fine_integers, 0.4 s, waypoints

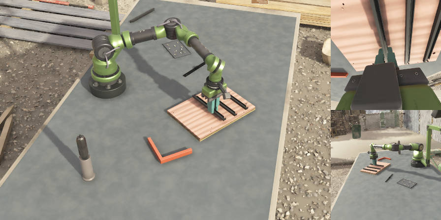R 504 -64 44, 0 1 -100, 58 81 1, 13. Camera 716 -1380 1203, -23 71 -66, 96 29 -2
50396,-6398,4388,-9641,-29899,-128,1329

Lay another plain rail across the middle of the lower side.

50396,-6399,4088,-9618,-29914,-98,0
